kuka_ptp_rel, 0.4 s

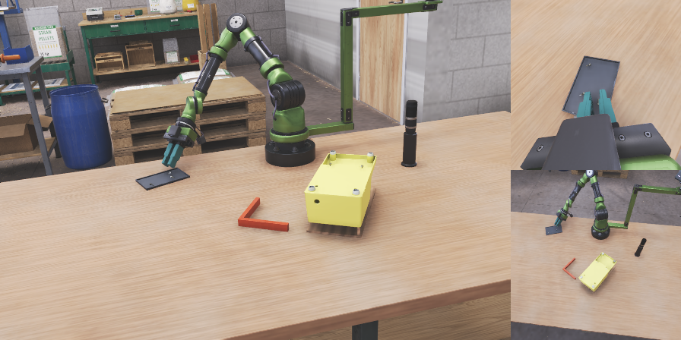R joints -20 -46 -127 128 52 14 -134, -14 -404 41, 52 -51 -69, -70 -71 0, 15. Camera 1510 -410 604, -91 17 -38, 21 97 -7

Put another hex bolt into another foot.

PTP_REL {A1 0.38, A2 -4.89, A3 0.00, A4 -0.63, A5 -0.21, A6 -3.43, A7 -1.49}
GRIP(13.0)
